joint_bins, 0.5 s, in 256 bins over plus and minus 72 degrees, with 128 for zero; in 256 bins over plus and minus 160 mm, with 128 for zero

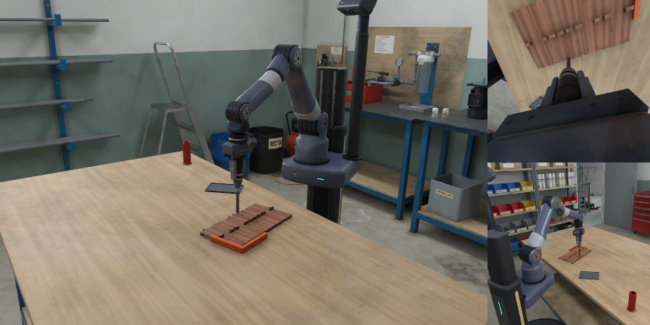R joints 9 43 70 -1 66 -90, 578 -87 162, 0 -1 -100, 99 -16 0, 36. Torso joints 466. Base. Camera 1839 624 660, -84 -46 -30, -48 88 0

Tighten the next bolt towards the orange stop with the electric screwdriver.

128 128 129 128 127 128 2 128 128 128 128
